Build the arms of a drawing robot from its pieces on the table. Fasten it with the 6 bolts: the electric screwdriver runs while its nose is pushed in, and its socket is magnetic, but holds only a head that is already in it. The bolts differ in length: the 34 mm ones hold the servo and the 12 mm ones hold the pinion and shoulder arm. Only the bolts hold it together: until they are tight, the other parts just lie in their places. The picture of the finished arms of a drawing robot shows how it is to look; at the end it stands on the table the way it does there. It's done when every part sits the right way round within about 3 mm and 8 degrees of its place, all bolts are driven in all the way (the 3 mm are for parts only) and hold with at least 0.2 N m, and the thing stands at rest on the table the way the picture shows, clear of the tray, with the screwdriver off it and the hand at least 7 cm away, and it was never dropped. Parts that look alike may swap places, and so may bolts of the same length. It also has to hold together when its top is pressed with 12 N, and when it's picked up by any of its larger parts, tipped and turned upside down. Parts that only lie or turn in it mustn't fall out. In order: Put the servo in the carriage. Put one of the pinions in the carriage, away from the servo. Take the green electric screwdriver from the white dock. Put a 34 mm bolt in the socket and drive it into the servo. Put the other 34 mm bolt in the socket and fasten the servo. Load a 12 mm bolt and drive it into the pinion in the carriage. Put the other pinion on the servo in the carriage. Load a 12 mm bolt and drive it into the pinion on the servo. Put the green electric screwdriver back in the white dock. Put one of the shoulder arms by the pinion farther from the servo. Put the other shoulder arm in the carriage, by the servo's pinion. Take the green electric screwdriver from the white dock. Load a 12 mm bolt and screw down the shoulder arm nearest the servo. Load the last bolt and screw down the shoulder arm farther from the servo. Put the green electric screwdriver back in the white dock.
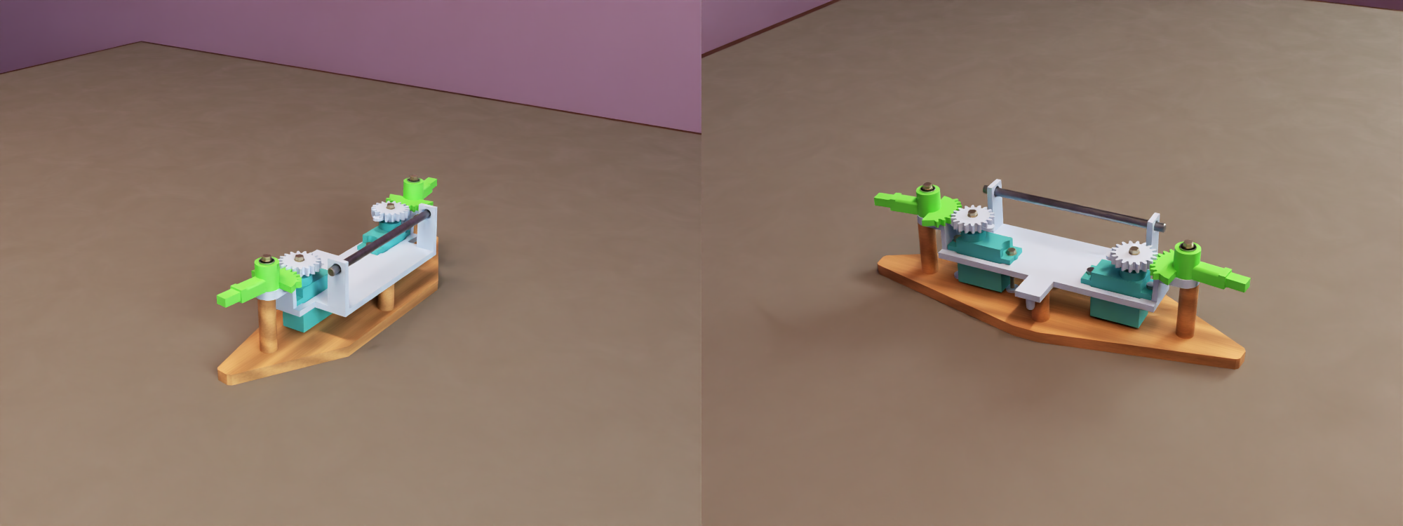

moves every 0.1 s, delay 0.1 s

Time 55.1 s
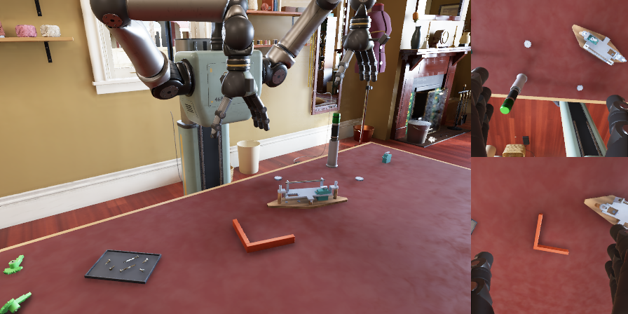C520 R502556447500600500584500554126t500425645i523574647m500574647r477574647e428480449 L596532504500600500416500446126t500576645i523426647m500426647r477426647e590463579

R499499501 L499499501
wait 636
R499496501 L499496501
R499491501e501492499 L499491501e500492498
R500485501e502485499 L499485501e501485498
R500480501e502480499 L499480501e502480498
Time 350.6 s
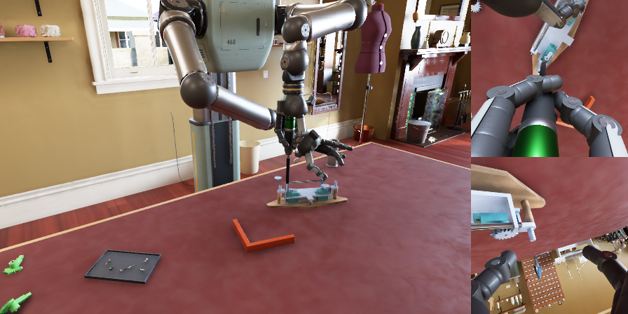C520 R577602482561561451574476562075t500453645i523600632m500545647r477602629e474533463 L540573468500600498555498416022t500511645i523504640m500471648r477504641e591483517

Re497506499 L499489502e498483500
L499488500
Le498495500
hold
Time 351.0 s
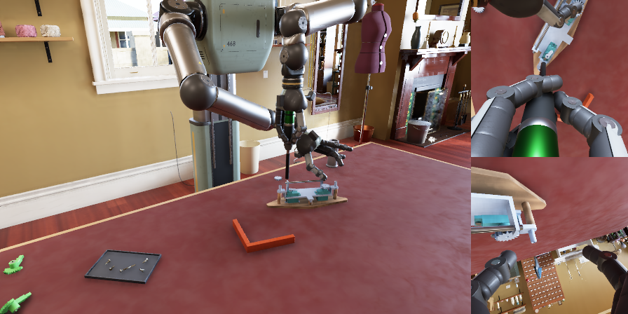C520 R577601482561561450575476562075t500453645i523600632m500545647r477602629e473534462 L540570468501600497555498416022t500511645i523504640m500471648r477504641e591477517

hold
L500498502
hold
R500499501 B500498500
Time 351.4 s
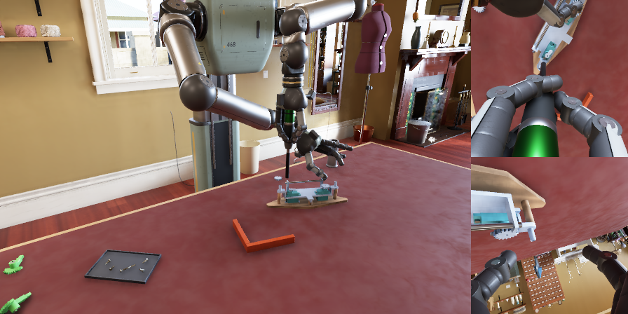C520 R577601482561561450574476562075t500453645i523600632m500545647r477602629e473534462 L540570468500600498555498416022t500511645i523504640m500471648r477504641e591477517

B500488500
B500473500
B499460500
B499453500
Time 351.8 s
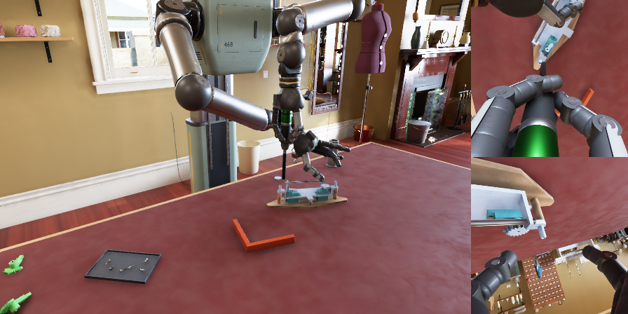C520 R567601475561562450575476562075t500453645i523600632m500545647r477602629e464534457 L530570462500600497555498416022t500511645i523504640m500471648r477504641e582477512

Lt500477489 B499454500
B499463500
B500480500
Lt500477488r500501499
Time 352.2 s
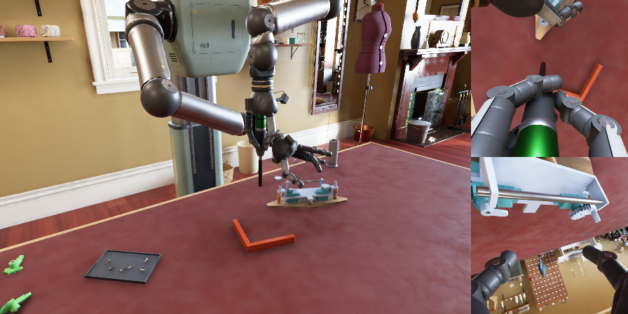C520 R554601467562561451574475562075t500453645i523600632m500545647r477602629e451535449 L517570453501600498555498416022t500511645i523504640m500471648r477504640e569477504

Lm500538485
Li500501500
hold
hold
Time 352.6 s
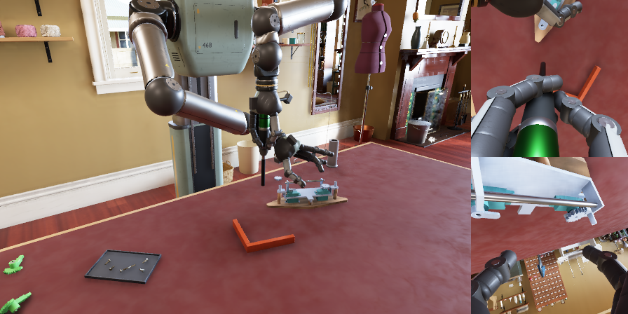C520 R557601469561562450575476562075t500453645i523600632m500545647r477602629e452534449 L520570455500600497555498416022t500511645i523504640m500471648r477504640e569477504

hold
hold
hold
hold
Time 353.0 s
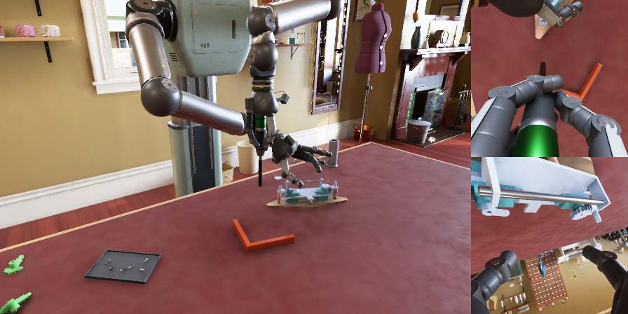C520 R556601468561561450574476562075t500453645i523600632m500545647r477602629e451534449 L519570454500600498555498416022t500511645i523505640m500471648r477504640e569477504

hold
hold
hold
hold
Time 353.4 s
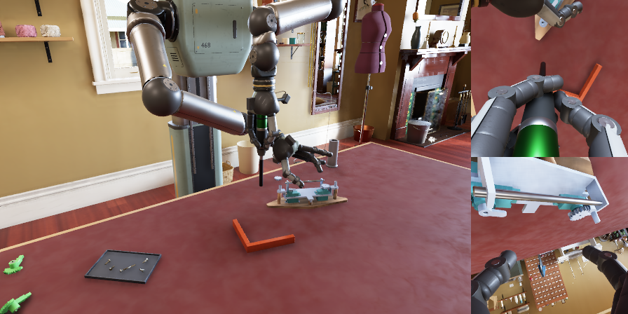C520 R556601468561561450574476562075t500453645i523600632m500545647r477602629e451534449 L519570454500600498555498416022t500511645i523505640m500471648r477504640e569477504

hold
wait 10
R499498501
R497496503
R494492505
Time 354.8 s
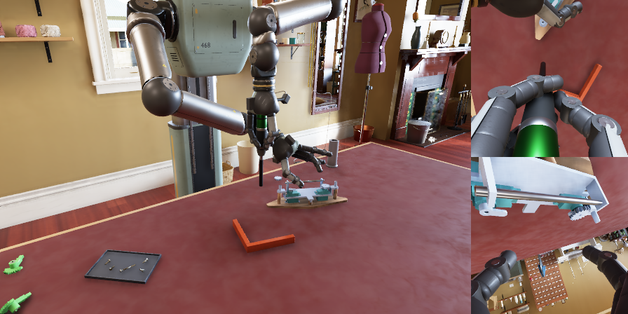C520 R555600469561561451574476562075t500453645i523600632m500545647r477602629e451534448 L519570454500600498555498416022t500511645i523505640m500471648r477504640e569477504

R490486509
R485479513
R481476515
R479474516t500501500i500503497m500499500
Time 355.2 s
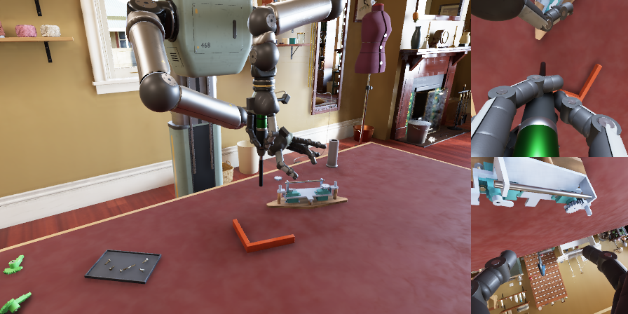C520 R549593473562561451574475562075t500453645i523600632m500545647r477602629e451529445 L519570454500600498555498416022t500511645i523505640m500471648r477504640e569477504

R476477515499499502500t500502500i500502498m500495500r500499501
R472481514499497504500t500508500i500501499m500487499r500496503
R467490511498495506500t500517498i500499501m500474496r500494505
R461497508497493508500t500520497i500496503m500473493r500494505
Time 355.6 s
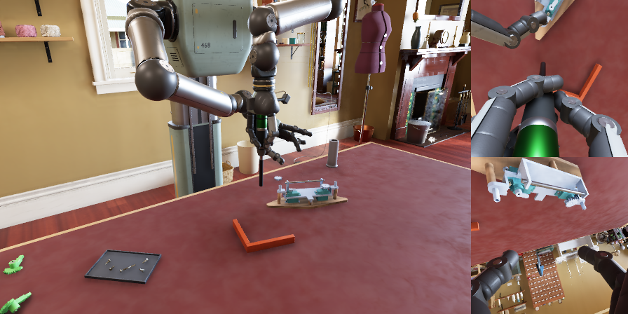C520 R537585479561564453573480566055t500460645i523598633m500532645r477599632e450521440 L519570454500600498555498416022t500511645i523505640m500471648r477504640e569477504

R456502505496492511500t500523495i500495504m500471489r500494505
R455505502496490512500t500513496i500493505m500486493r500494505
R454507499496489513500t500490499i500507494m500513495r500507494
R453508495496488513500t500495493i500509492m500515494r500508494
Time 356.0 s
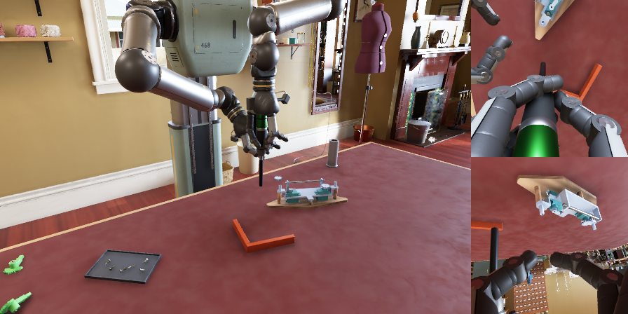C520 R518587479555571457564496577018t500476641i523593637m500511636r477595635e437516436 L519570454500600498555498416022t500511645i523505640m500471648r477504640e569477504

R453509493497487513500t500496489i500508493m500515495r500504496
R457509492497487513500t500500490i500504496m500508496r500504496e414520515
R465508493498490510500t500495494m500509499e414529528
R472506493498492507500t500493497m500507499e427525534
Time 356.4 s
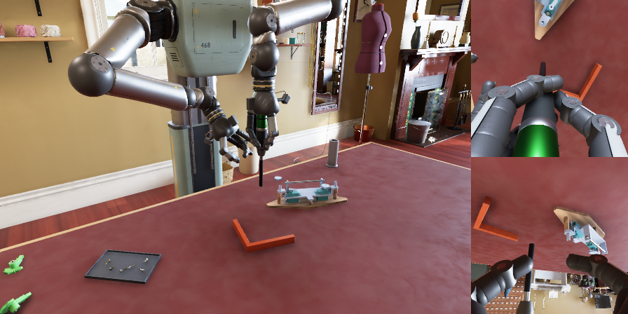C520 R499591475549580465547510588039t500471629i523602629m500528631r477602630e405522441 L518570454501600498555498416022t500511645i523505640m500471648r477504640e569477504

R476505492498492507500m500505500e444516532
R476507490498491507500m500499500e460504523
R467509483498488510500t500501500m500498500e466490513
R460511481498486512500t500501501i500499501m500494498r500499501
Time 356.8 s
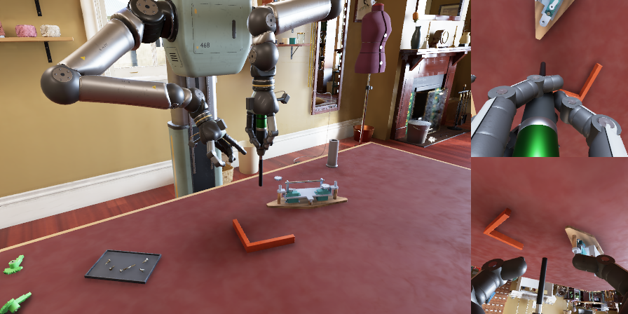C520 R488594471544584469533516593045t500467628i523602629m500530631r477602629e385524451 L519570455500600498555498416022t500511645i523505640m500471648r477504640e569477504

R460511479498485512500t500511497i500498502m500483493r500496503
R459512477499483513500t500512496i500495504m500481492r500494505
R462510475500483512500t500518493i500494505m500477489r500494505
R464509473500483511500t500514495i500494505m500484494r500494505
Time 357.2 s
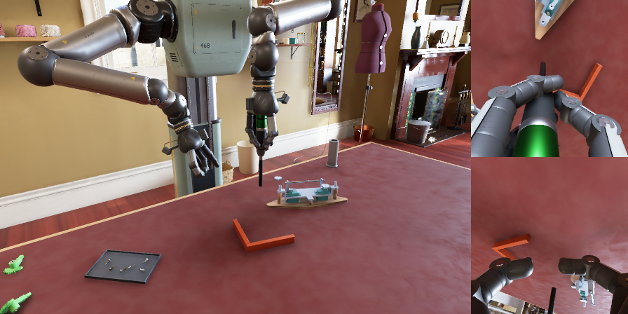C520 R470599461535591478507521597013t500479625i523598632m500510622r477597633e374511453 L518570454501600498555498416022t500511645i523505640m500471648r477504640e569477504

R467509471500482511500t500511497i500494505m500490498r500493505
R468510468500482511500t500506501i500493505m500497504r500493504
R469510467501482510500t500495504i500508494m500515510r500509493
R470510465502482510500t500495505m500513509r500510493
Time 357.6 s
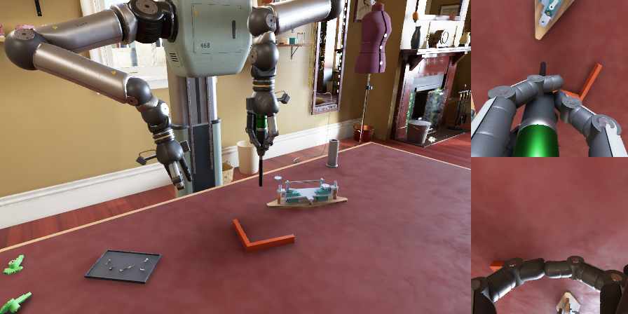C520 R454604446524596488473518595005t500486626i523597634m500509627r477596634e369502455 L519570454500600498555498416022t500511645i523505640m500471648r477504640e569477504

R473510463502482509500t500496503
R475510461502482509500t500499502m500503502r500504497
R477509460502482508500
R478508459503483508500
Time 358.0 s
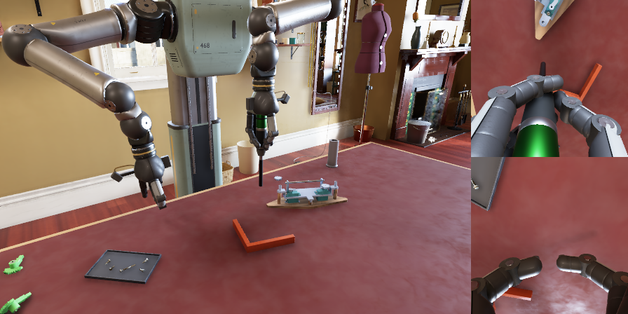C520 R444608431515599496450511586014t500483629i523602629m500515630r477602630e370502453 L519570454500600498555498416022t500511645i523505640m500471648r477504640e569477504

R480509456503483507500e520506485
R484509457503484506500 Lt500476487
R487508454503484506500
R490507456504485506500
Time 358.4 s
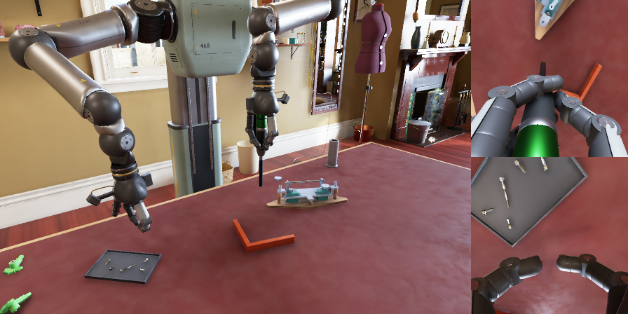C520 R435613409505600506428500569014t500483629i523602629m500515630r477601630e379505447 L519570454501600498555498416022t500511645i523505640m500471648r477504640e569477504

R493508460503487505500
R495510467502489504500
R496510477501492503500
R497509487501495502500
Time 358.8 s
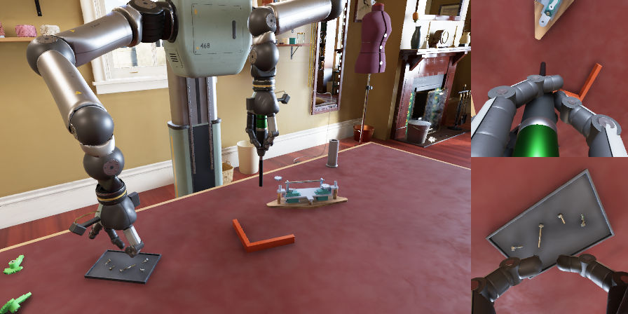C520 R433617396500599510419494558014t500483629i523602629m500515630r477601630e393509440 L519570454500600498555498416022t500511645i523505640m500471648r477504640e569477504

R498508495
R500506500
hold
hold
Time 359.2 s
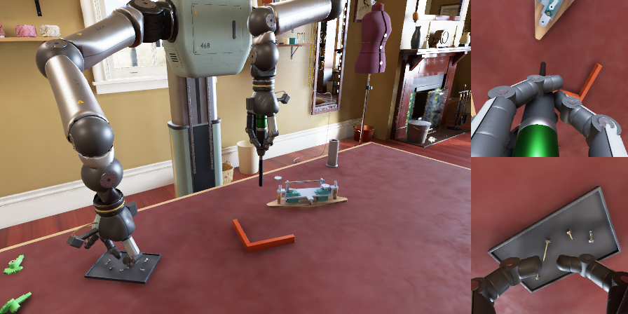C520 R432620395499599511418493557014t500483629i523602629m500515630r477601630e397511439 L519570454501600498555498416022t500511645i523505640m500471648r477504640e569477504

hold
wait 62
R500500502500502500500
R500502501500506500500
R500506501500510500500t500501500m500499500
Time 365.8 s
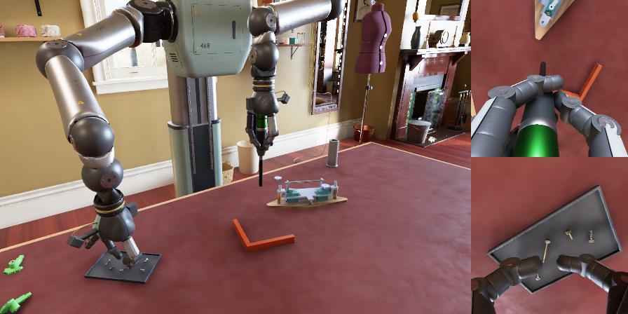C520 R432621395499599511420493560014t500483629i523602629m500515630r477601630e397511439 L519570454500600498555498416022t500511645i523505640m500471648r477504640e569477504

R500510500499515501500
R500512501499516501500
R500510501500511500500
R500507501500505500500
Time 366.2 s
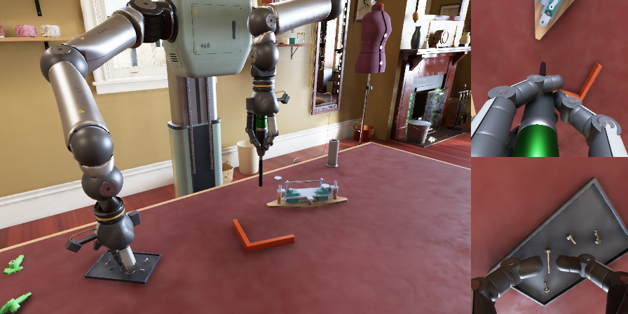C520 R432626394500599511434492575012t500484629i523602629m500514630r477601630e399515440 L519570454500600498555498416022t500511645i523505640m500471648r477504640e569477504

R500504501
R500502502
R500502502500500500500
hold
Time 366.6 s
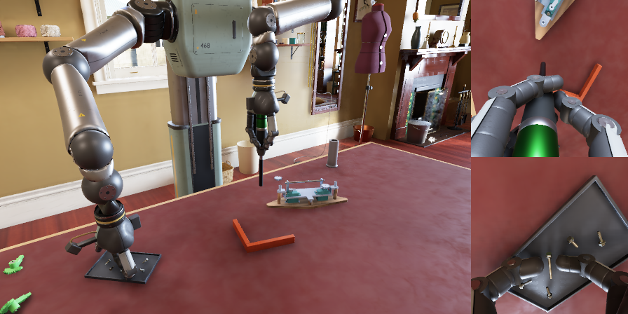C520 R433627394501600510435493576011t500485628i523602629m500514630r477601630e399515440 L519570454500600498555498416022t500511645i523505640m500471648r477504640e569477504

hold
Rt500499502
hold
Rt500498502
hold
Rt500498502
Rt500497503
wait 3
Rt500496503
hold
Rt500496504
hold
Rt500498503m500499500
Rt500499501
R500502503t500502499i500498501m500496498r500499500
Rt500502499i500495504m500495498r500496503
Ri500494505r500494505
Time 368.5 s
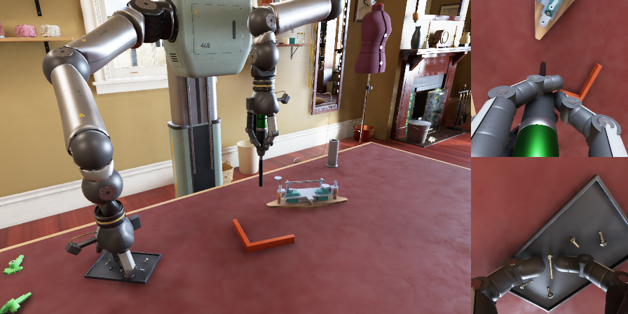C520 R433627394501600510435493576006t500487627i523600631m500511629r477598634e399515440 L519570454500600498555498416022t500511645i523505640m500471648r477504640e569477504

Rt500502500i500494505r500496503
Rt500501501i500494505m500499500r500498501
Rt500501501i500493505m500499500
Rt500501501m500498500r500501499
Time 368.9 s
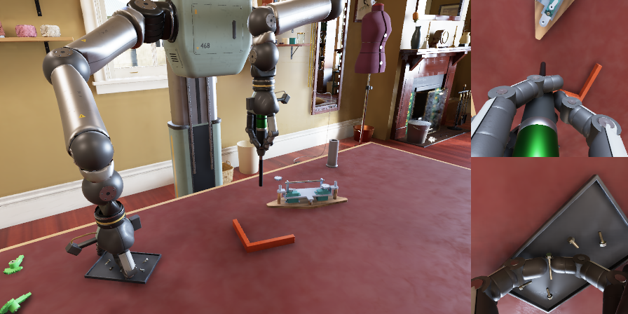C520 R432627394500599510435493576002t500489627i523595635m500508629r477589640e399515440 L519570454500600498555498416022t500511645i523505640m500471648r477504640e569477504

Rt500501501i500494504
Rt500502501i500493504m500498500r500503498
Ri500493504
Ri500493504m500498500
Rt500501500m500498499
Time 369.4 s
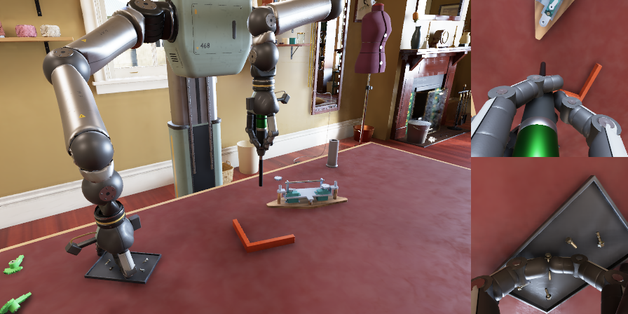C520 R432627395500599510435492576000t500491627i523593636m500507629r477589640e399515440 L519570454500600498555498416022t500511645i523505640m500471648r477504640e569477504

hold
Rt500502500m500498499
hold
hold
hold
